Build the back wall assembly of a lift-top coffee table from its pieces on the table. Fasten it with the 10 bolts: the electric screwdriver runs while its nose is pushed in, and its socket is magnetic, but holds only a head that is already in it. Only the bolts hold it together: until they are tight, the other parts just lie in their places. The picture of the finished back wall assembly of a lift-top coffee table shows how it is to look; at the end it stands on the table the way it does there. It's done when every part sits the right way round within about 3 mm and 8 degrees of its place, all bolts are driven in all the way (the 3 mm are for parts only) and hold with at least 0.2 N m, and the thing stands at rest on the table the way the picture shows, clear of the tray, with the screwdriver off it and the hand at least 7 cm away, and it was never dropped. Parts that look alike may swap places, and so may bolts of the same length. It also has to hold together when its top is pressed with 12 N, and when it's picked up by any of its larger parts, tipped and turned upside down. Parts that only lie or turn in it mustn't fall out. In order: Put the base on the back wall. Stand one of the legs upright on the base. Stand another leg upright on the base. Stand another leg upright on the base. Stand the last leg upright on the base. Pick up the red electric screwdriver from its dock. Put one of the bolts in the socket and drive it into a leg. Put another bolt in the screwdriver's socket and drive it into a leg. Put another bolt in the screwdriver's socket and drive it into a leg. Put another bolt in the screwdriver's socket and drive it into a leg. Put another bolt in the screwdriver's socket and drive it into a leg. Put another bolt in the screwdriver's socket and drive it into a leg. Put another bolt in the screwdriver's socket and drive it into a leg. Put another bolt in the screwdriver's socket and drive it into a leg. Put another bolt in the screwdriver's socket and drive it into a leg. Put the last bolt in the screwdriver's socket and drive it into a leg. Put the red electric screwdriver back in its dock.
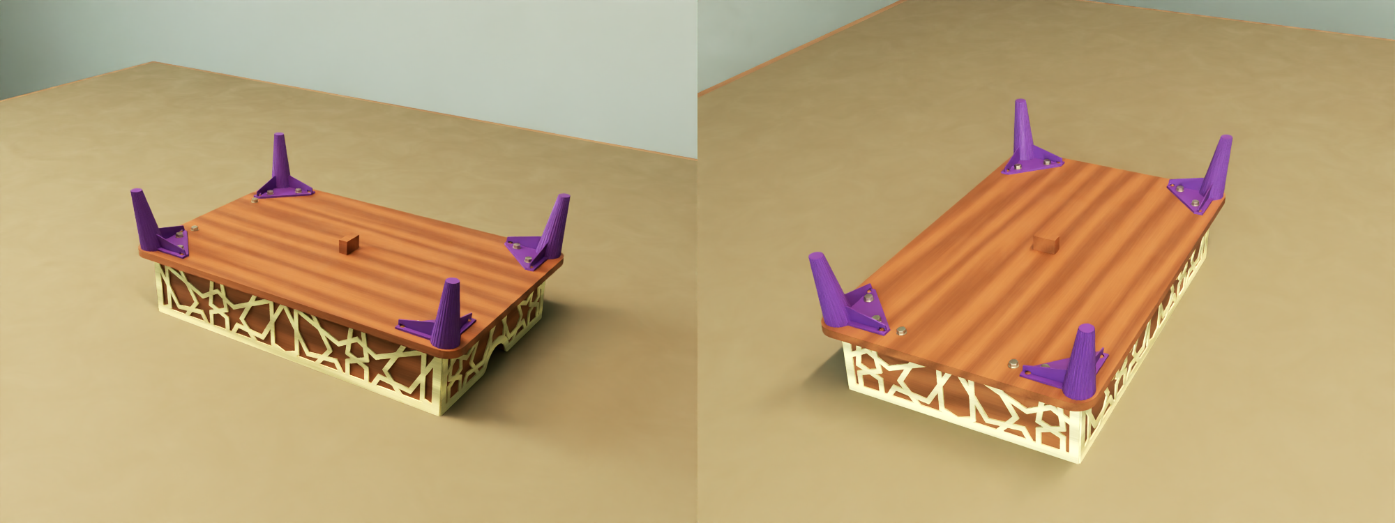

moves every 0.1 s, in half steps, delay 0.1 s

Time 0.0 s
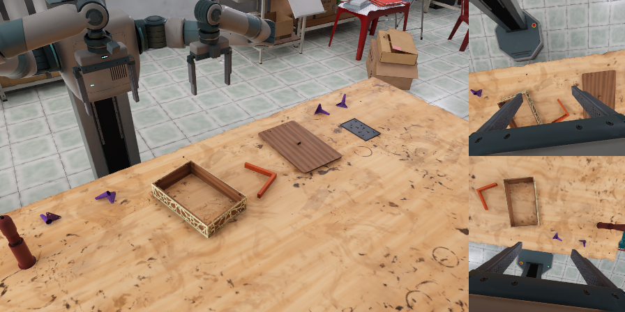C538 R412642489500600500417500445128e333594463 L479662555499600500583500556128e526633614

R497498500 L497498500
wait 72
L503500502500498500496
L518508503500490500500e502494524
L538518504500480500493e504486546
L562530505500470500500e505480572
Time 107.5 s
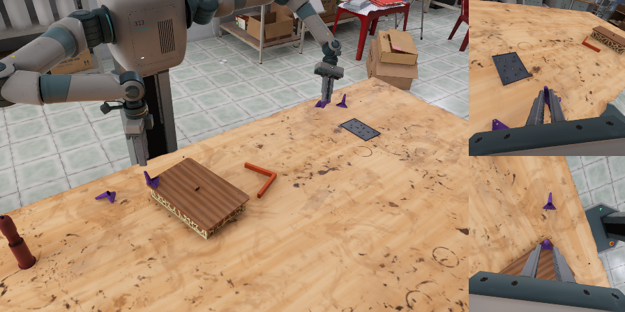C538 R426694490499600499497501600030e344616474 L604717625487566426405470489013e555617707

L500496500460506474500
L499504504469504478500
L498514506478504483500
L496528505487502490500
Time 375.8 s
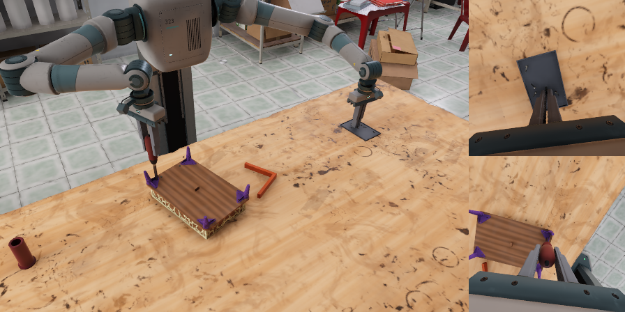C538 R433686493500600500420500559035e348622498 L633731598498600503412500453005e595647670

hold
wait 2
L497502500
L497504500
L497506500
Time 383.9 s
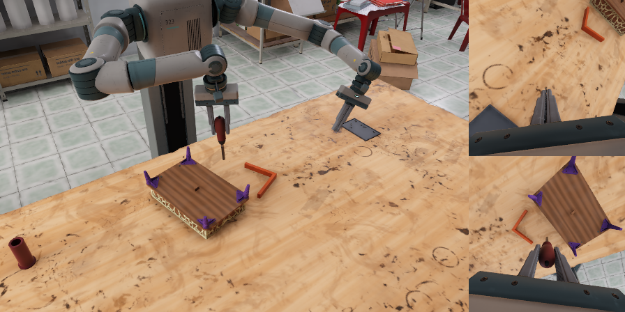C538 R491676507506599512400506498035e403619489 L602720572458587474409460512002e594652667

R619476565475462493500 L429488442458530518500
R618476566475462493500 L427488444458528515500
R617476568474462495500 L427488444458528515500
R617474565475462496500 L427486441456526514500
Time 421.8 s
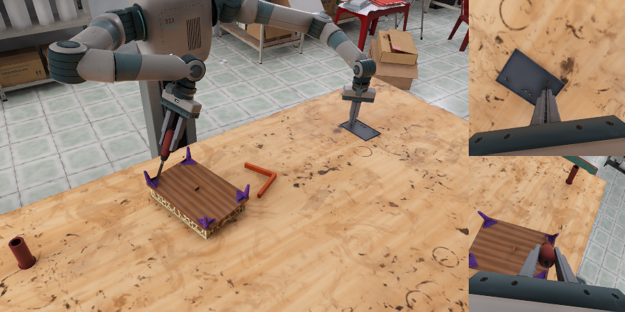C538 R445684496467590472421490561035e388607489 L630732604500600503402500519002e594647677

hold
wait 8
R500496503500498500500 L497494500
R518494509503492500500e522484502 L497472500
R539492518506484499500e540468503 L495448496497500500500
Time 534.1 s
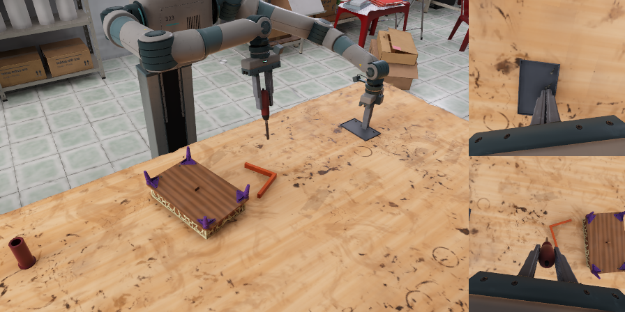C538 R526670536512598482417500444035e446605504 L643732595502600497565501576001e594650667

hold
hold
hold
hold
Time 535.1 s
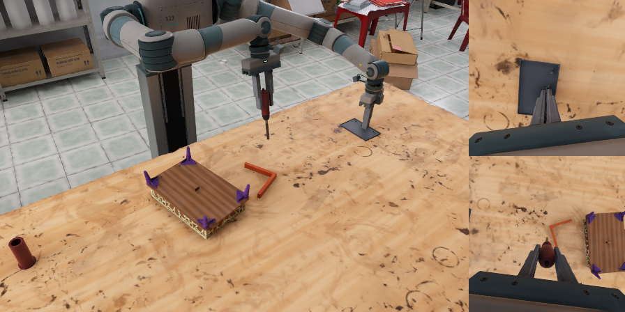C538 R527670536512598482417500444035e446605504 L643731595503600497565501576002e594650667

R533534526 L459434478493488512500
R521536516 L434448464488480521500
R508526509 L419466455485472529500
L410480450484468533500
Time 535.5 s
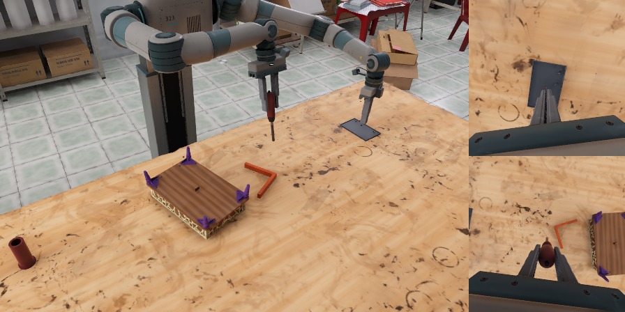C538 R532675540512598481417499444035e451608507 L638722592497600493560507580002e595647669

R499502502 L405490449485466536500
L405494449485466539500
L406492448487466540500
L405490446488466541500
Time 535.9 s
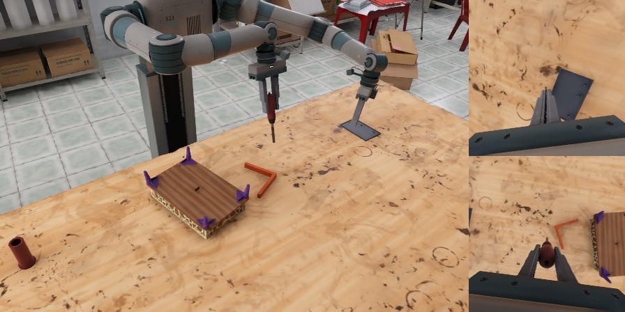C538 R532676540512598482417500444035e452609507 L624721584481597484542523588002e594649669

L402488447489466540500
L402488447491468541500
L402488450493468542500
L404488448493470545500
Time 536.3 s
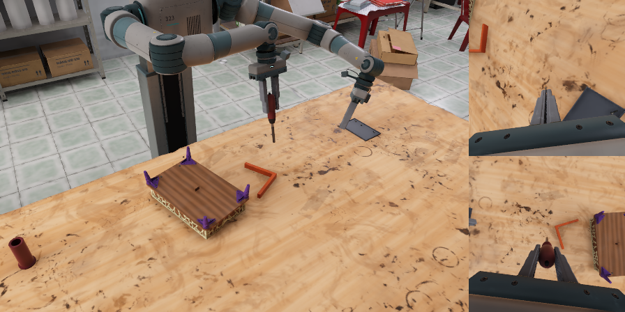C538 R532676540512598482417500444035e452609507 L610720576465590474520535592002e593652669

L404488448493470545500
L406488445496470545500
L406486445497472546500
L408486446499474547500
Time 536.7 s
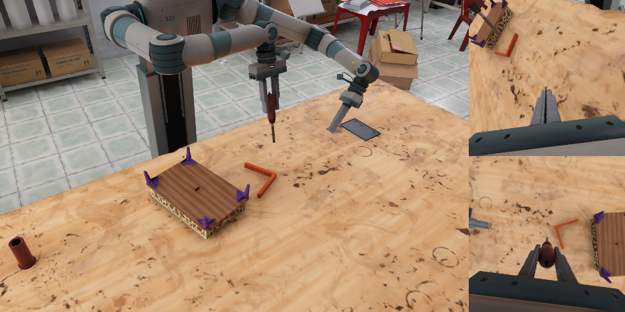C538 R533676540512598482417500444035e452609507 L596718568450579465497539592002e591657668

L409486447499474547500
L408488449500476548500
L407488451500476548500
L404488451502478550500
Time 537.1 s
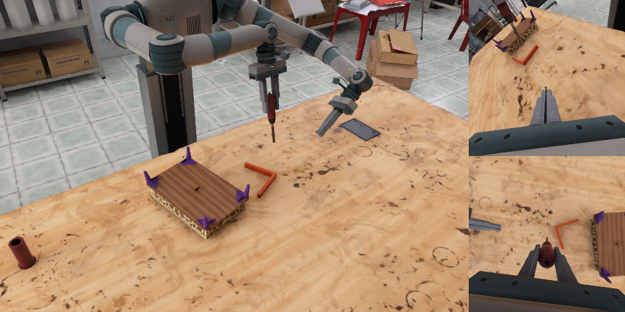C538 R532676540512598482417500444035e452609507 L583717560437565457475535590002e589663666

L404490451503480548500
L407488451505482549500
L410484450505484549500
L411482451506486551500
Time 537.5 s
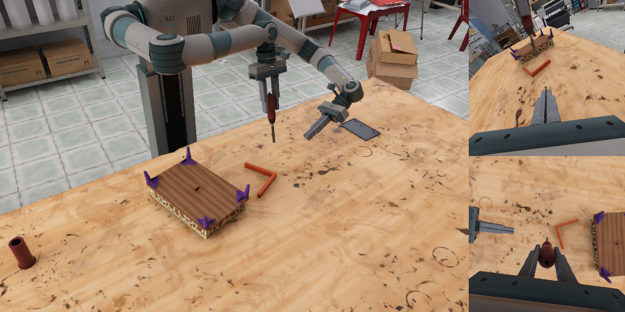C538 R532676540512598482417500444035e452609507 L569715552428549451458525587002e585670664

L412482450506486551500
L414486451506488551500
L417488451506490548500
L423498453505492539500
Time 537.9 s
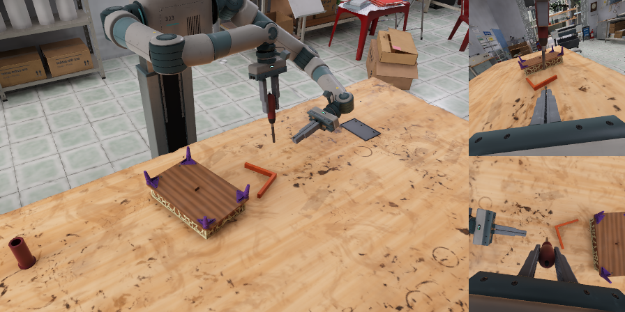C538 R532676540512598482417500444035e452609507 L556713544421530447447509584002e580678660

L426508455
L431516459
L435522463
L449518471
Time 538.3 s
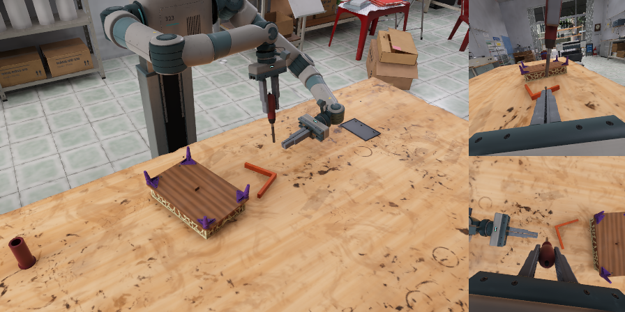C538 R532676540512598482417500444035e452609507 L545715537418520446444500583002e575685655

L469512481
hold
hold
hold
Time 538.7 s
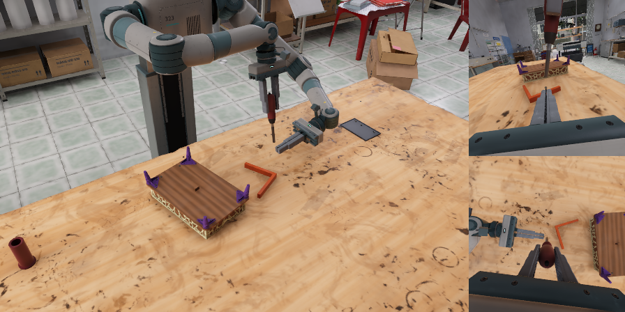C538 R532676540512598482417500444035e452609507 L540717534419520445444500583002e573687652

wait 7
R499498502
R508506506
R518516509498500499500
R520524510
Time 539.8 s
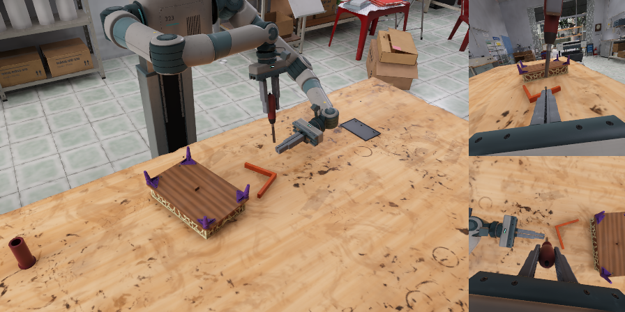C538 R533677540512598482417500444035e452609507 L540717534419520445444500583002e573687652

R517526508
hold
hold
R499502502
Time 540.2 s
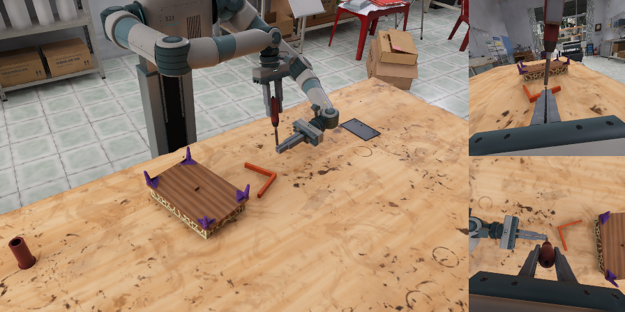C538 R536681541512597481417499444035e455611509 L540717534419520445444500583002e573687652

hold
hold
hold
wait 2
R498500503
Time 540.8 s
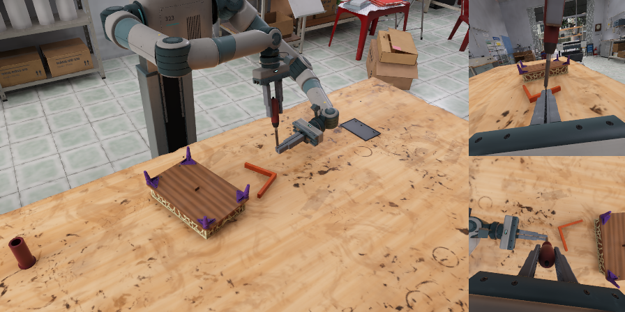C538 R536681541512597481417500444035e455612509 L540717534419520445444500583002e573687652

R498502503
R498504503
R498504503
R496504502
R497496500
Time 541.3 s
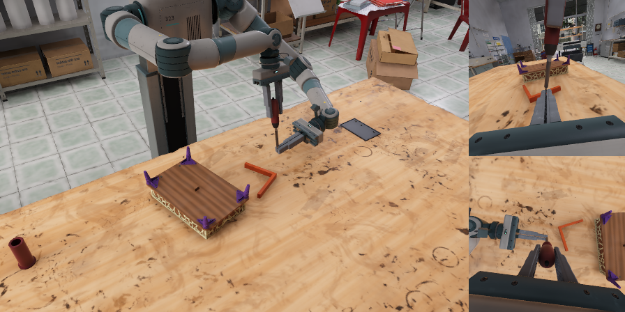C538 R536682541512597481417499444035e456612509 L540717534419520445444500583002e573687652

hold
R497492500
hold
hold
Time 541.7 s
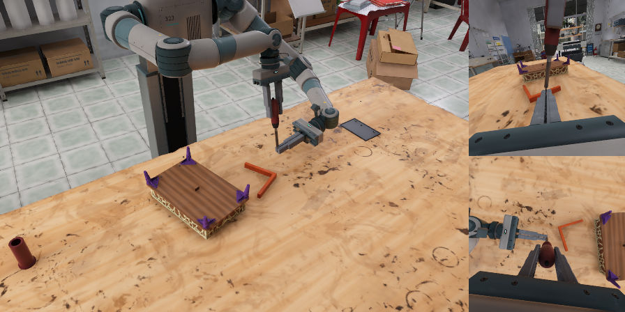C538 R536682541512597481417499444035e456612509 L540717534419520445444500583002e573687652

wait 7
R497498500498502499500
hold
R500498500
R502496497504500501500
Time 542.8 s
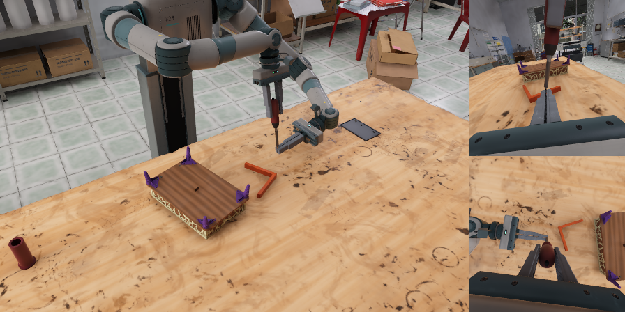C538 R536682541512597481417499445035e456612509 L540717534419520445444500583002e573687652

R503494492508500503500
R508492483515500507500
R514492475523500513500
R519492469528500516500
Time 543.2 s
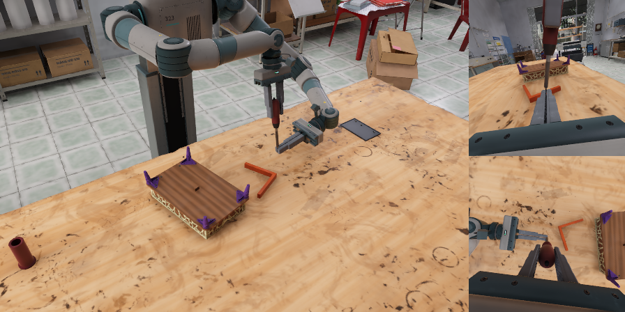C538 R537682540510598484417499445035e456613510 L540717534419520445444500583002e573687652

R522494469529502518500
R516496477523514513500
R508498486515530507500
R501498496506544502500
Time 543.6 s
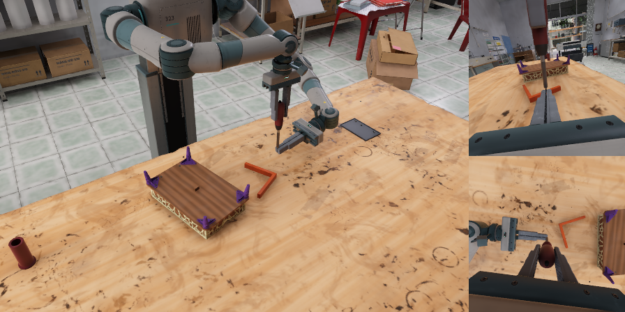C538 R540681535500600498416499446035e458615511 L540717534419520445444500583002e573687652

R497498500501550498500
R497498500500554497500
R497498500500554497500
R497498500501556498500 L497496500
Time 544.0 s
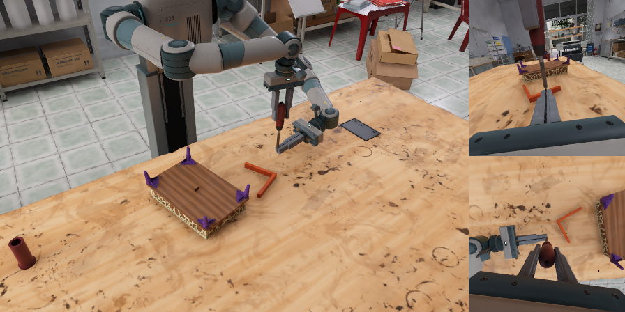C538 R540681535499600501405499468035e459615512 L540717534419520445444500583002e573687652

R497498500501556498500
R496496502501556498500
R496496502500554500500
R496496502500554500500
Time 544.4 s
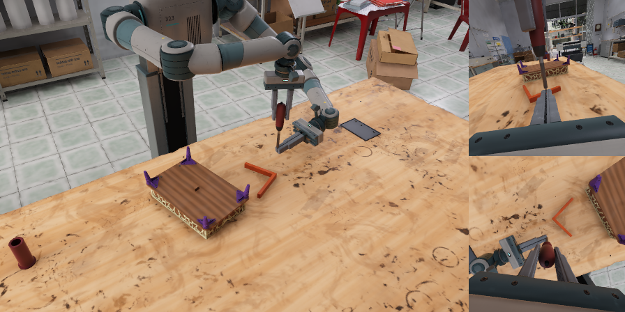C538 R540681535500600501400500496035e458615511 L540717534419520445444500583002e573687652

R497496500500554500500
R497496500500556500500
R497494500500556500500
R497494500500556500500
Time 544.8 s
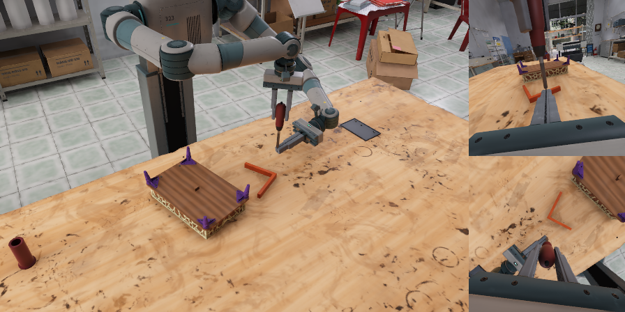C538 R540681535500600501403500525035e458615511 L540717534419520445444500583002e573687652

R497494500500554500500
R497496500500554500500
R496496502500552500500
R496496502500540500500
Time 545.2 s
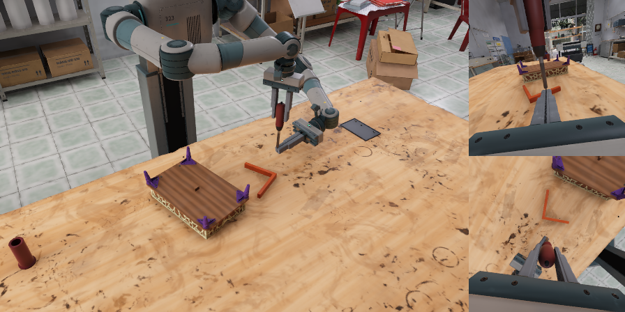C538 R541681535500600501414500552035e458615511 L540717534419520445444500583001e573687652

hold
R497496500500512500500
hold
hold
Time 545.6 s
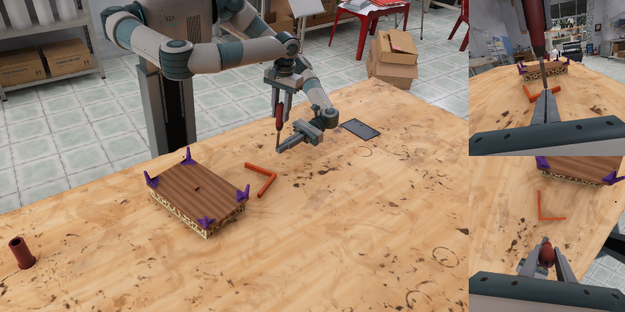C538 R540681535500600501424500565035e458615511 L540717534418520446444500583002e573687652

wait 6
R496494502
hold
R496492502
hold
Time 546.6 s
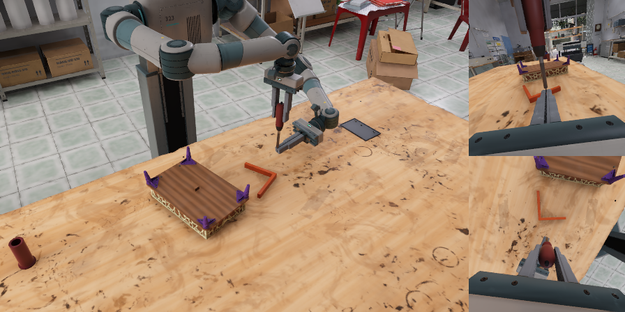C538 R541681535500600501425500566035e458615511 L540717534419520445444500583002e573687652

hold
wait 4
L497500500501500498514
L497500500501500498505
hold
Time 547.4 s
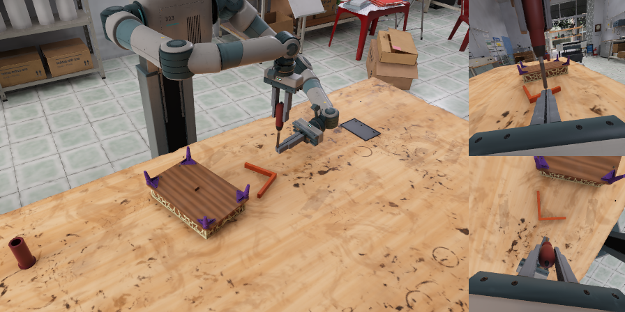C538 R540681535501600501425500566035e458615511 L540717534418520445444500583013e573687652

hold
R496494502
R497486500
R497478500
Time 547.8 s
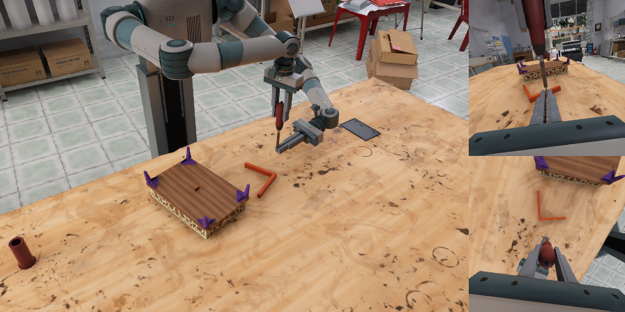C538 R540681535500600501425500566035e458614511 L540717534419520446444500583004e573687652

R497470500
R496468502 L500498503
R496468502 L505498506
R496472502 L514498511
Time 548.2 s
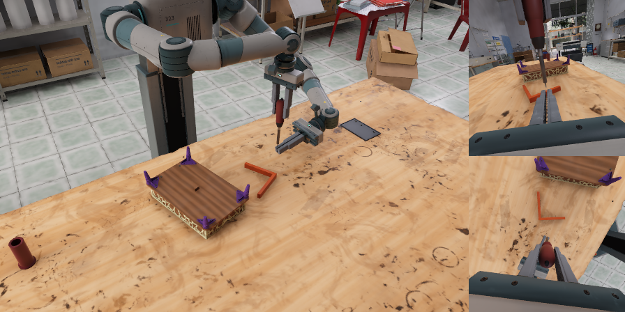C538 R540677535500600501425500566035e458613511 L540717534419520446444500583004e573687652

R497478500 L521496516
L521496516
L513496513
hold
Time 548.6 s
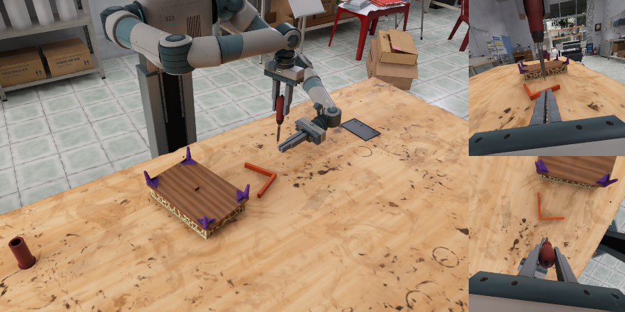C538 R540674535500600501425500566035e458611511 L544717536419520446444500583004e573687653

hold
L499496502
hold
hold
hold
L497498500
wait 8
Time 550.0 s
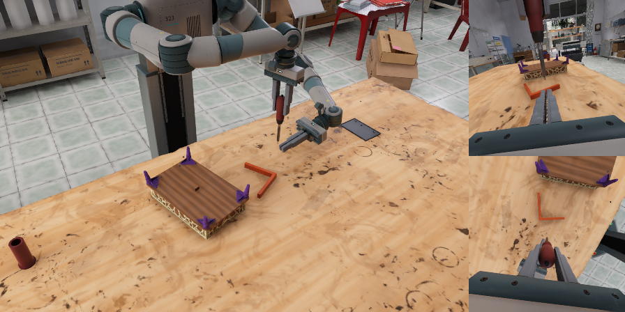C538 R541674535500600501425500566035e458611511 L544717537419520446444500583004e574686654

hold
hold
hold
hold
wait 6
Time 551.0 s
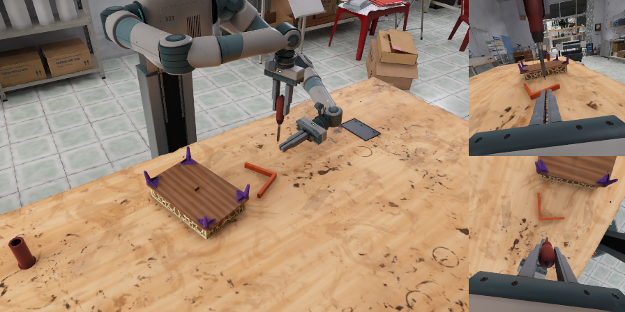C538 R541674535500600501425500566035e458611511 L544717537419520446444500583004e574686654

hold
hold
hold
hold
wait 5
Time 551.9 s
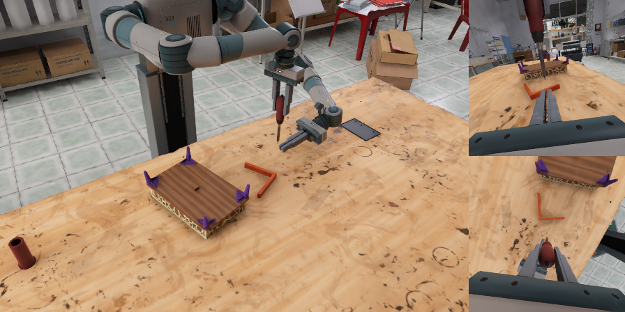C538 R541674535500600501425500566035e458611511 L544717537419520446444500583004e574686654

hold
hold
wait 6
R496490499 L502494504
R492468494 L517482513
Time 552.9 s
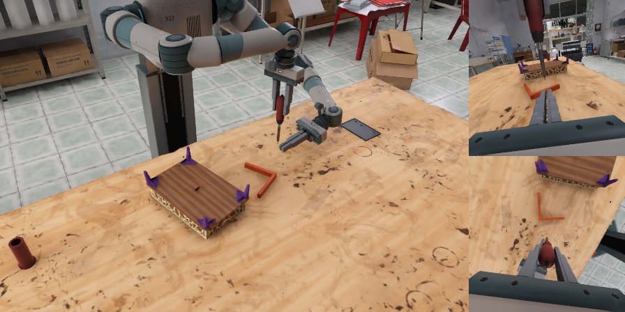C538 R541674535500600501425500566035e458611511 L544717537419520446444500583004e574686654

R483452479500498500500 L536474528507498498500
R465452450500496500500 L558474543519496495500
R446466423 L574482555533494490500
R430484400500496500500 L582492561540492488500
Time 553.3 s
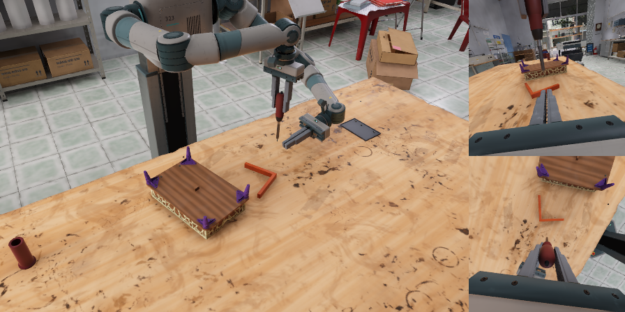C538 R539669533500600501424500566035e456608510 L549714540419522446444498583004e576683657

R423496390500496500500 L587498565545490484500
R421504386500494500500 L590500567547488486500
R423506384 L591500568548486484500
R424506383500496500500 L594498568545484484500
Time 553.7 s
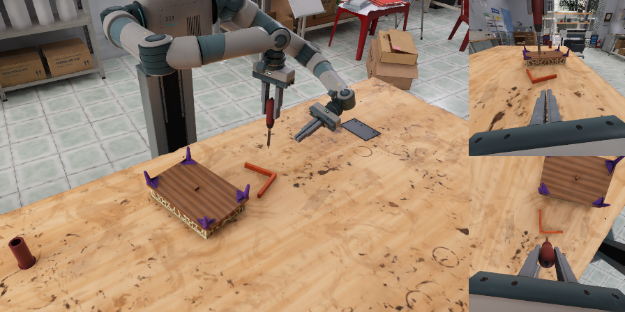C538 R529668517500600501423500564035e444608502 L562714549424539449439484578004e584673663

R422504382500496500500 L597496565545482484500
R422504382500494500500 L595496566545482482500
R421504383 L595496566545480482504
R423504384500494500500 L593496567543480480500
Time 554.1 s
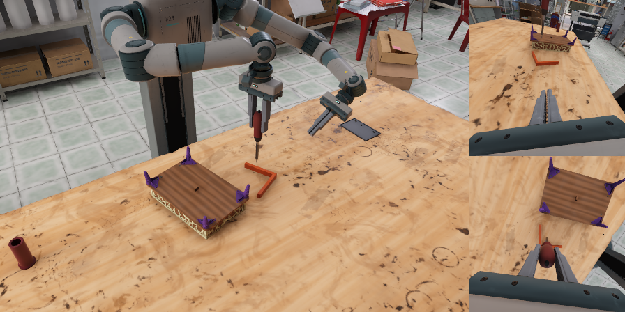C538 R518670499501600501421500562035e432609496 L576714559432557454431472567004e589662668

R425508388 L591496568542478482500
R435520404 L591496568540476481500
R449536425497498500500 L593496569540476481500
R467550454 L593494567540474478500
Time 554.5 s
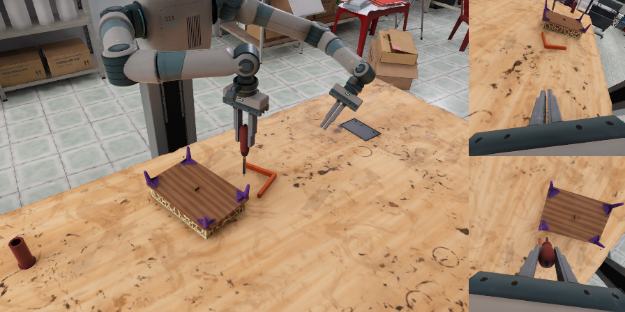C538 R507671482501600502420499560035e422611493 L590714569443572461422465552005e592654672

R482554474 L594494568538474477500
R492538491 L591496568538472477500
R495522496 L593496569536470477500
L592498571534470476500
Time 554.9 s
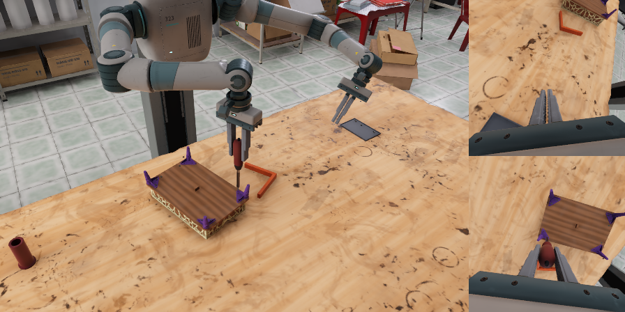C538 R503679476500600501419500559035e419615492 L605714579456585470412466533005e594647675

L593498572532470475503
L596496572531470473500
L597494570531468473500
L599490569529468472500
